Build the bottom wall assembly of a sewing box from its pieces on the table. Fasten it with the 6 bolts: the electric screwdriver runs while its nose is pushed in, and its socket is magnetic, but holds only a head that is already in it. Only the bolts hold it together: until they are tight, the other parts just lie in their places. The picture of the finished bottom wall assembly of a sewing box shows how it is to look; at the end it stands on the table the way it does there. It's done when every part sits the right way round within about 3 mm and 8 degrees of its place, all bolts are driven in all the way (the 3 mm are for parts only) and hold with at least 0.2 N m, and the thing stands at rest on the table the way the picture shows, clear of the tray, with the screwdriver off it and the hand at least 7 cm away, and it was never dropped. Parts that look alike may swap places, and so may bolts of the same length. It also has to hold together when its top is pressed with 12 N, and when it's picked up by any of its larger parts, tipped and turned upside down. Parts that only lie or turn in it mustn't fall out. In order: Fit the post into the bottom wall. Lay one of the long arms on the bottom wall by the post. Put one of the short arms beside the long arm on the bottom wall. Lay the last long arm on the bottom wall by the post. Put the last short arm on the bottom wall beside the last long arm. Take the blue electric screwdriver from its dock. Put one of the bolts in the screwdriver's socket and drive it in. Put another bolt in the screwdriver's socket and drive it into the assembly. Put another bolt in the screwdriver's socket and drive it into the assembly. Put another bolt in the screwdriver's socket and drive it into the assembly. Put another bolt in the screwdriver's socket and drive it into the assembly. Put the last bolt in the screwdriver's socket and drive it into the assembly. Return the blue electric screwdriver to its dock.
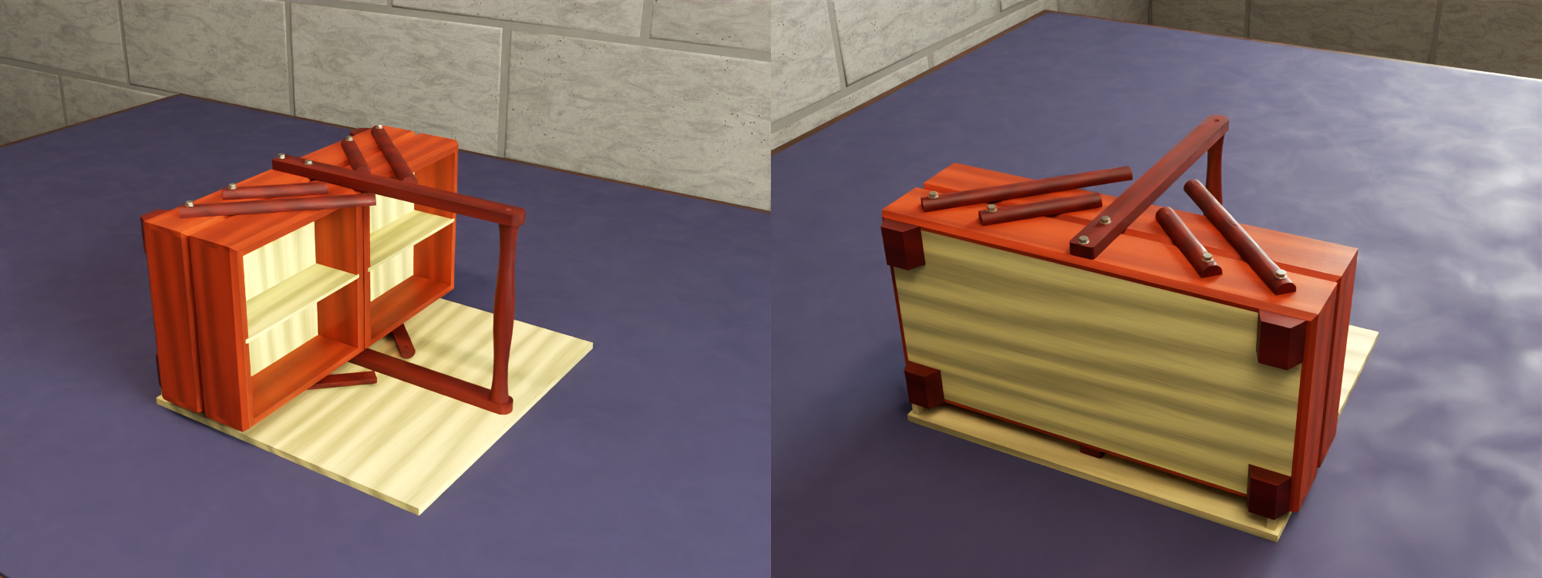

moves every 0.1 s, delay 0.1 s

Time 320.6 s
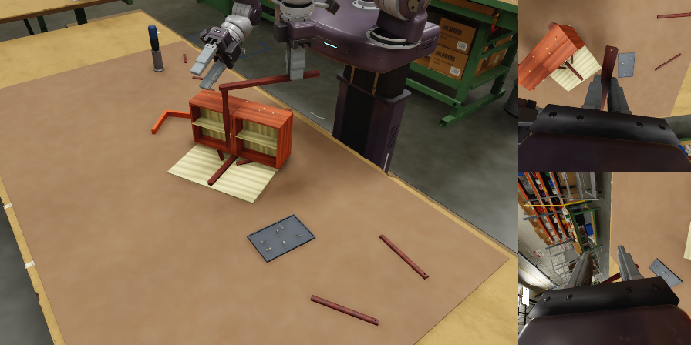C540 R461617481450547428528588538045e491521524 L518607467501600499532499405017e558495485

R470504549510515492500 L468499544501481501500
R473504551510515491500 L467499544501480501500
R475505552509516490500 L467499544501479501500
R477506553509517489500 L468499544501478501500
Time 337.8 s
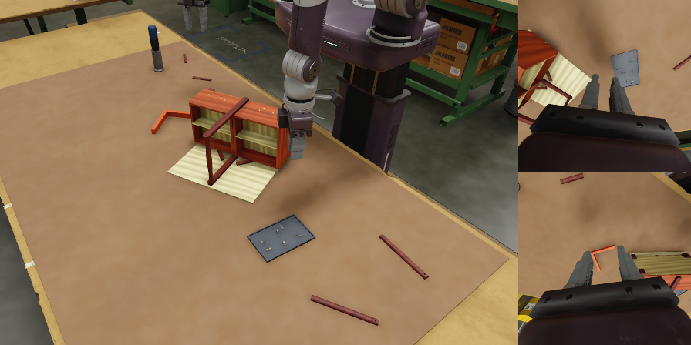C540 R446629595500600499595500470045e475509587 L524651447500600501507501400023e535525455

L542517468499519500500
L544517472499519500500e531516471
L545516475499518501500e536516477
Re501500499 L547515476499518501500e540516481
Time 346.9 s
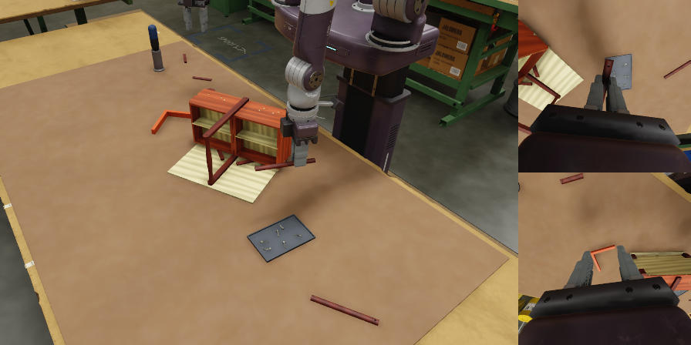C540 R446629595500600500595500470045e477509586 L522652447500600499526499404012e539529458

L474483540501479500500
L474487541501480501500
L472492543501480501500
L471497544501479501500
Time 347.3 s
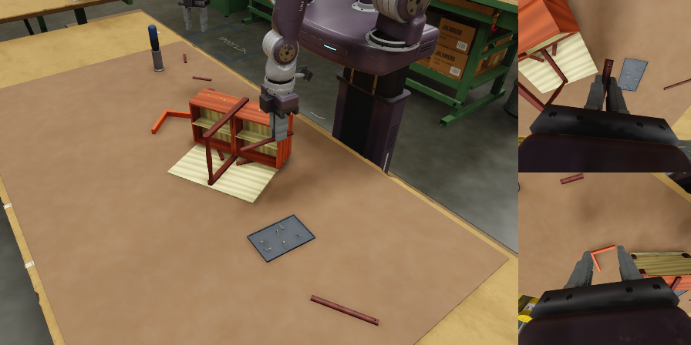C540 R446629595500600500595500470045e477510586 L509646466501600498557498418012e532524476

L471499545502478501500
L471499544502478501500
L472499544501477501500
L472499545501476501500
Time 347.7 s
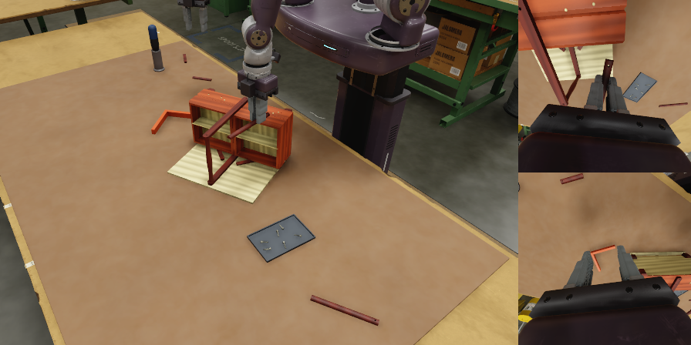C540 R446629595500600500595500470045e477509586 L496646485501600499581499441012e526526489

L470498545501475501500
L470499545501474500500
L469501544501474500500
L469501545501473501500
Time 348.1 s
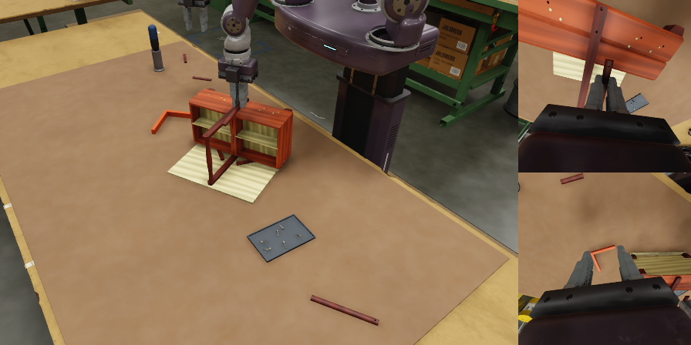C540 R446629595500600500595500470045e477509586 L483646503501600499597498474012e521530501

L470500546501471501500
L471499546501471501500
L473501542501472501500
L478506534501477501500
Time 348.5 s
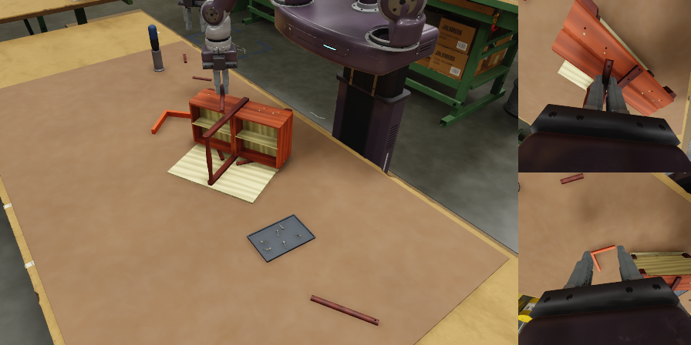C540 R446629595500600500595500470045e477509586 L470646522501600499599499516012e516538511

L485511525501483501500
L493514513500491501500
L499513504
L501507500
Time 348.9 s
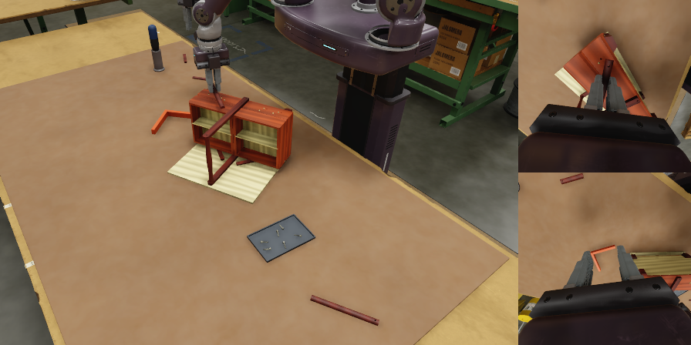C540 R446629595500600499595499470045e477509586 L465651529501600499595499531012e513544515

hold
hold
hold
hold
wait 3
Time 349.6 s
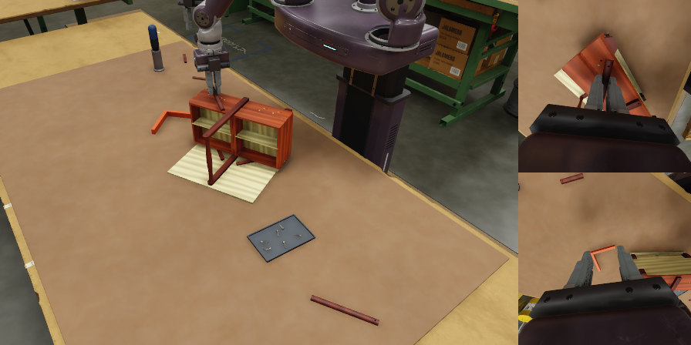C540 R446629595500600499595499470045e477509586 L465652529501600499595500531012e513546515

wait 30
L500500500
L498501499
L497503498
L495504497501500501500
L495505497
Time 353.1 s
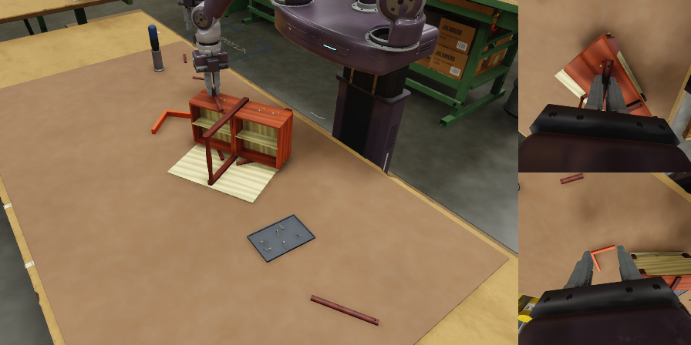C540 R446629595500600499595499470045e477509586 L464653528501600499595499531012e512547515

L498504499
L501503500
L502502500
L501502500
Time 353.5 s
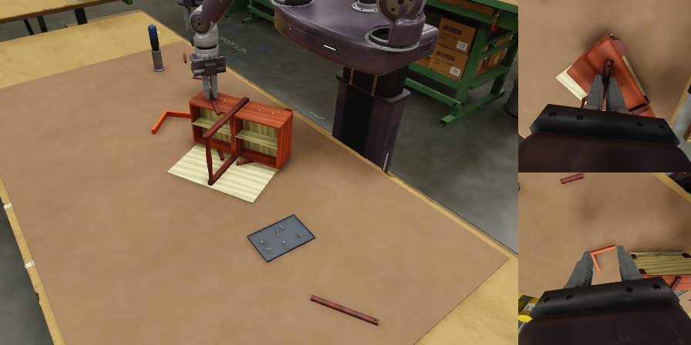C540 R446629595500600499595499470045e477509586 L463655528500600500595500531012e511549515

L501501500
L501501499
hold
hold
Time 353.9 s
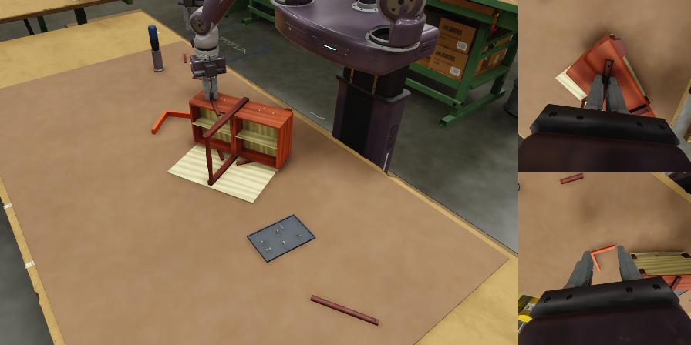C540 R446629595500600499595499470045e477509586 L463656528500600500595500531012e511550514

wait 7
L501499500
L501498500
hold
L502498500500500500514
L502499500500500500508
hold
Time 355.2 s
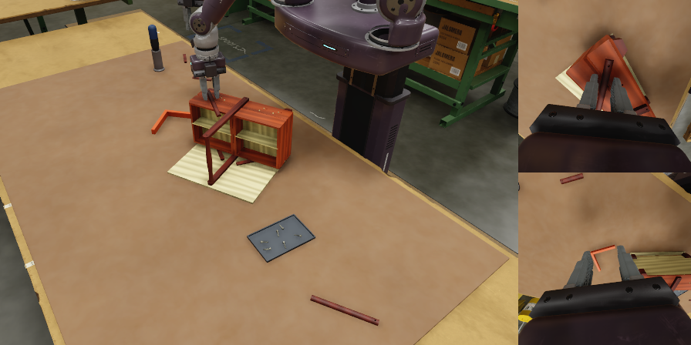C540 R446629595500600499595499470045e477509586 L463656528500600500595500531026e511550515

L501499500
hold
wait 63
R501499500500502500500 L501496499
R501500501500505500500 L500487499
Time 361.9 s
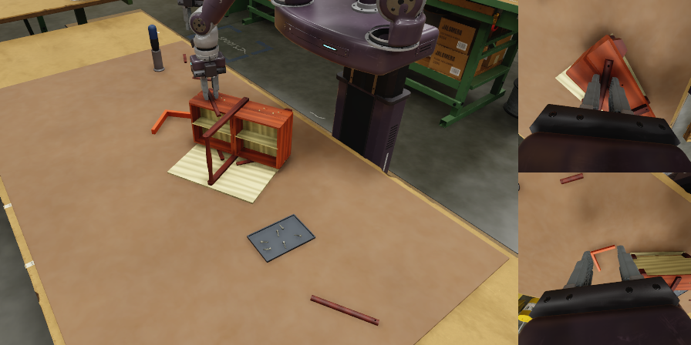C540 R446629595500600499595499469045e477509586 L463656528500600500595500531020e511550515

R501502503500510500500 L502478497500501500500
R501505506500519500500 L508472490500504500500
R501508509500526500476 L515473481500508500500
R501510510500531501500 L524480470500512500500
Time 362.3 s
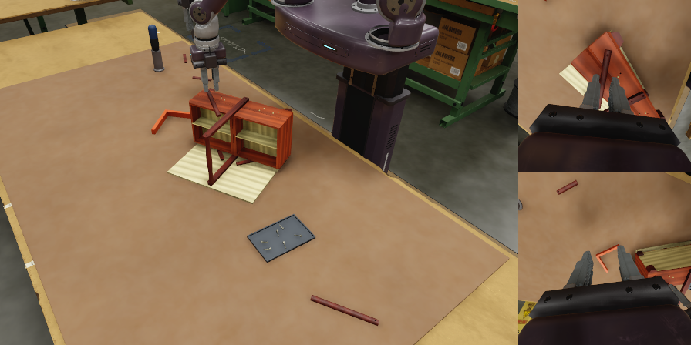C540 R446631598501600499584499445027e475511588 L465645523500600500597500525020e515539512

R500511510501533500500 L531488462499515500500
R499510511501534500500 L533492458499516500500
R499510512500534500500 L533493457500515499500
R500511512500534501500 L534493458500514499500
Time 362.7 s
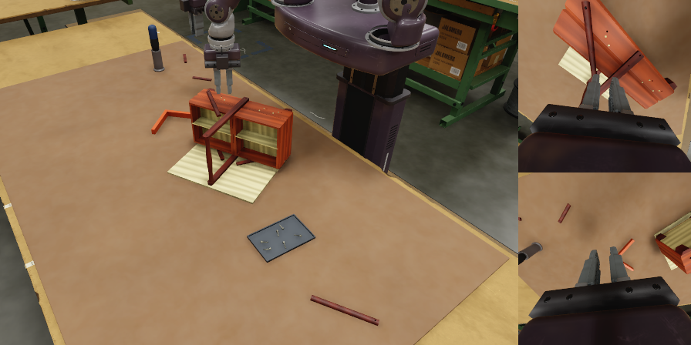C540 R445636602501600499552499415021e473515591 L476641509499600500600501506020e520531505

R501511511501534500500 L534493459499514499500
R501510510501534500500 L533492459499513499500
R501510510500533500500 L532492459499512499500
R501511511500533501500 L532494458499511499500
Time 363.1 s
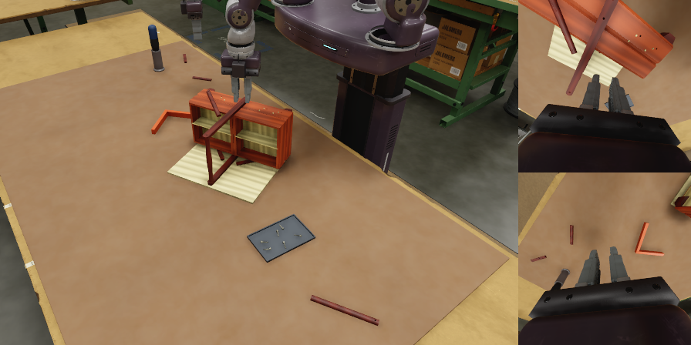C540 R445641607501600500504500400021e470519595 L490638492500600501599501486020e527523494

R501511511500534501500 L532494458499511499500
R500511511501534500500 L533494458499510499500
R500511511501533500500 L533493458499508500500
R500511511500533500500 L533494458499507500500
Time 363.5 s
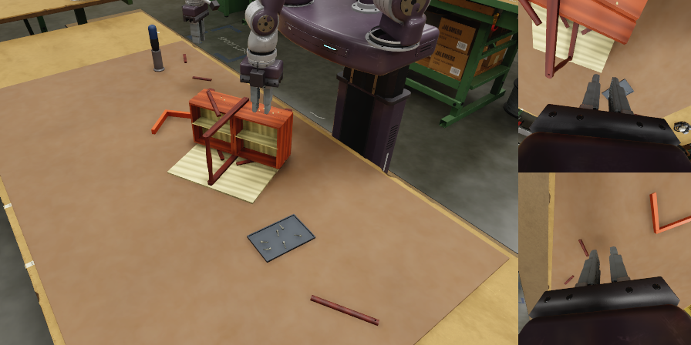C540 R444646612501600500455500411021e468524599 L503636474500600500596500471020e534518484

R500511511500534501500 L533494458499507499500
R499511511500534501500 L534493459499506499500
R500510511501533500500 L533492459499506499500
R500511512501533500500 L532493458499506499500
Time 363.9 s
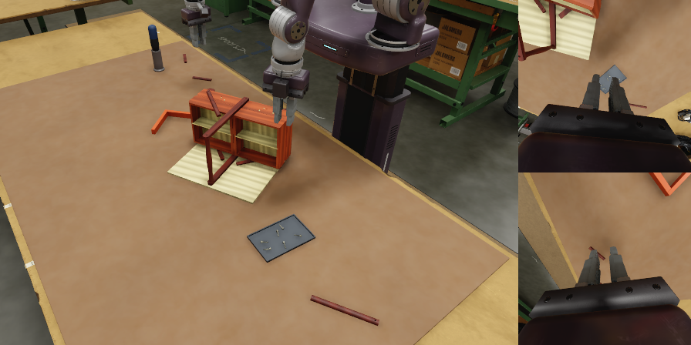C540 R443652617501600500414500448021e466530604 L518633455499600501592501461020e546513472

R500511512500533501500 L532494458499505499500
R500511511500533501500 L533494458499505499500
R500511511500533500500 L534493460499506499500
R499511510500533500500 L531494462499506499500
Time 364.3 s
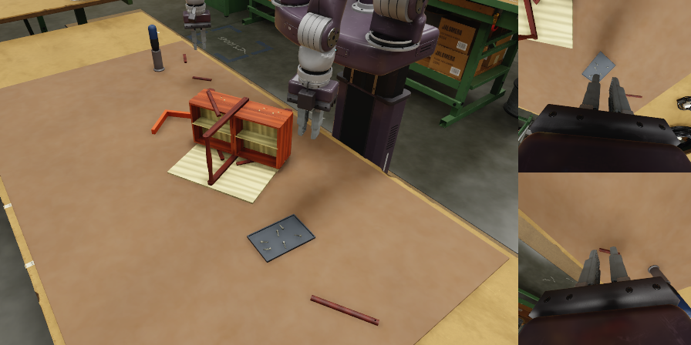C540 R443657622501600499400501496021e465536609 L532630438499600501588501453020e554512463

R499511510501533500500 L526495466499505499500
R499511510501533500500 L519497476499503499500
R499511510501533501500 L512499486499502499500
R500511511500533501500 L505499493
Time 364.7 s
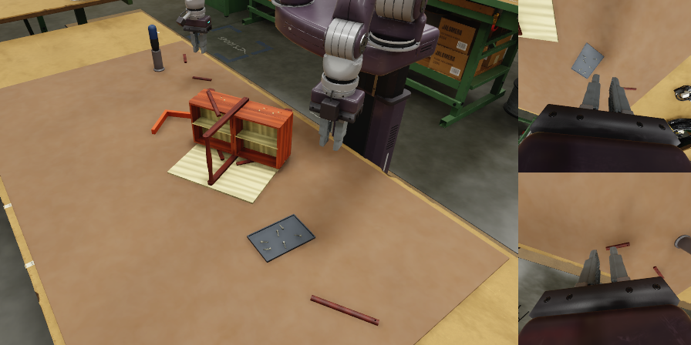C540 R442663626501600500410501544021e465541612 L540629428500600500586500449020e559512459

R499511512500533500500
R499511512500533500500 L502499500500500500500
R499511510501533500500 L502500500
R499511510501533501500
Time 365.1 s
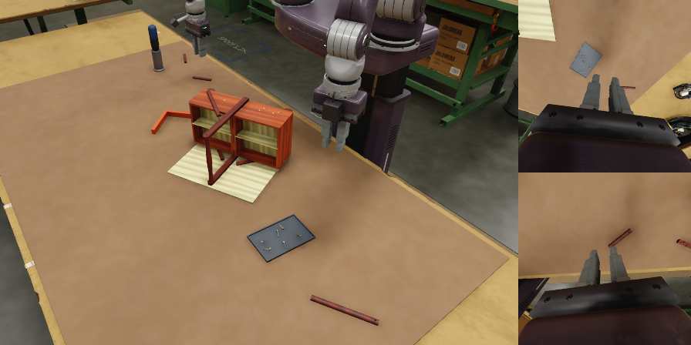C540 R441667631501600499437501578021e464546614 L540628427500600500586500448020e559512458

R500511510501533501500
R500510510500533500500
R500510511500533500500
R499510511501532500500
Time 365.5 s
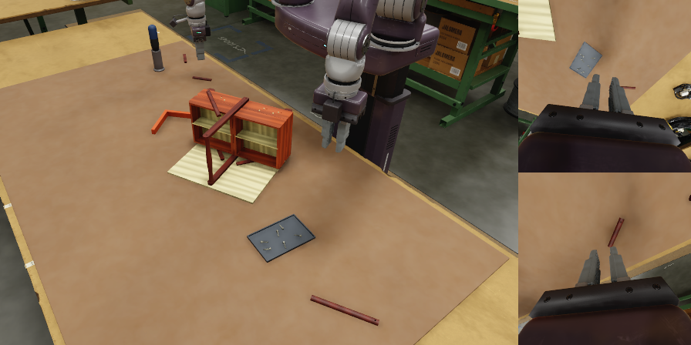C540 R440673636501600499488501599021e464553618 L540629427500600500586500448020e559512458

R499511510501531500500
R499515509501526501500
R500519507500519501500
R501520503500510500500
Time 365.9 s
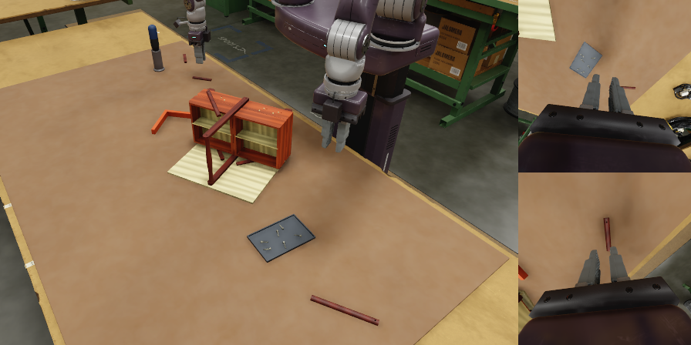C540 R440679640501600499523501597021e465558620 L540629427500600500586500448020e559512458

R502517500
R502509499
R501502499501500501500
hold
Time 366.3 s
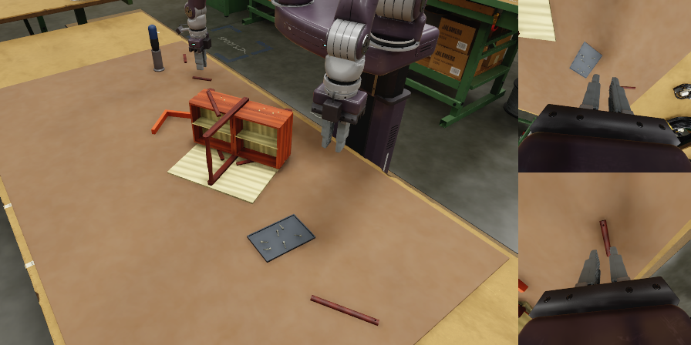C540 R440685640501600499529500596021e464566621 L540629427500600500586500448020e559512458

hold
hold
hold
hold
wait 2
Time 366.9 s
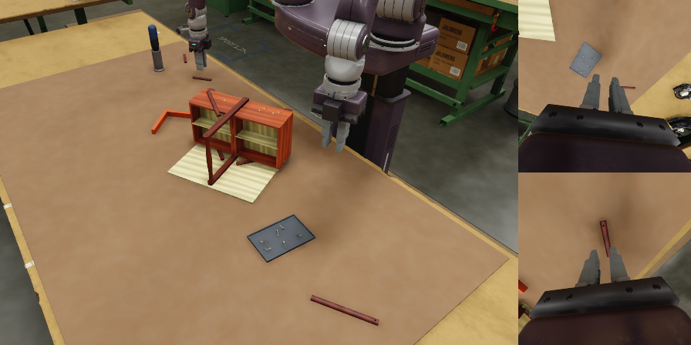C540 R440685640500600500529500596021e464565621 L540629427500600500586500448020e559512458

hold
R501500500
R500505501
R499511502
R499516503
R499518503
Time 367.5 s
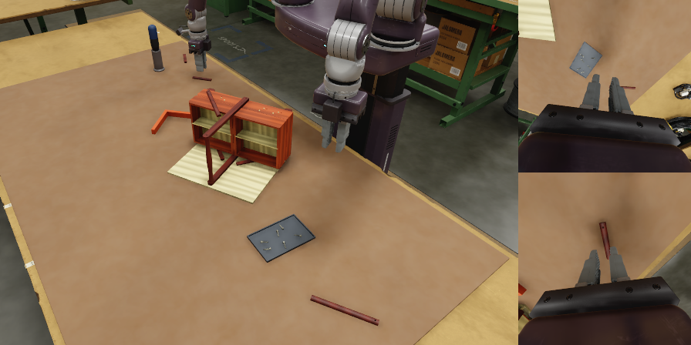C540 R439689641501600500529500596021e464571621 L540629427500600500586500448020e559512458

R499516503
R500513502
R501510501
R501509500
